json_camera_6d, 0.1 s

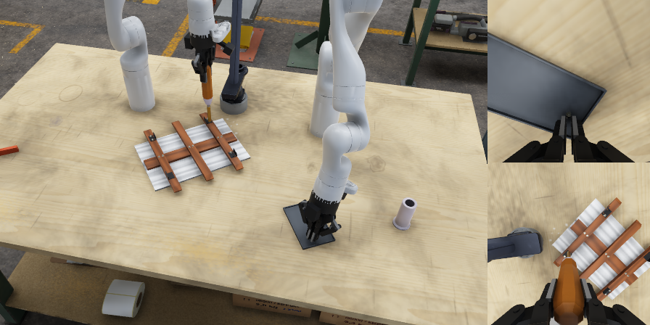R -117 -279 1377, 1 70 71, -34 67 -66, 30. L 187 188 1194, -15 79 59, 70 51 -51, 6. Camera 1014, 0 -70 -71
{"right": {"position": [-0.117, -0.279, 1.377], "rotation": [0.940, 0.238, -0.246, -0.342, 0.672, -0.657], "gripper": 0.030}, "left": {"position": [0.187, 0.188, 1.194], "rotation": [0.703, -0.336, 0.627, 0.696, 0.510, -0.506], "gripper": 0.006}}

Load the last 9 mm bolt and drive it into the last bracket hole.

{"right": {"position": [-0.117, -0.280, 1.376], "rotation": [0.940, 0.238, -0.246, -0.342, 0.672, -0.657], "gripper": 0.000}, "left": {"position": [0.189, 0.187, 1.196], "rotation": [0.702, -0.337, 0.627, 0.696, 0.509, -0.506], "gripper": 0.008}}
